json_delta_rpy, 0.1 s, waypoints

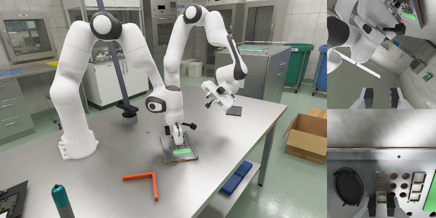R 404 -12 28, 2 2 -100, 78 -63 0, 15. L 466 205 200, 0 -100 0, 82 0 -57, 25. Camera 964 -655 585, -64 65 -41, 73 69 -5

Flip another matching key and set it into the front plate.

{"right": {"position": {"x": -0.5, "y": -0.8, "z": -2.0}, "rotation": {"roll": -0.1, "pitch": 0.1, "yaw": -0.1}, "grip": 0.00}, "left": {"position": {"x": -0.1, "y": -0.5, "z": -0.1}, "rotation": {"roll": -0.1, "pitch": 0.1, "yaw": 0.0}}}
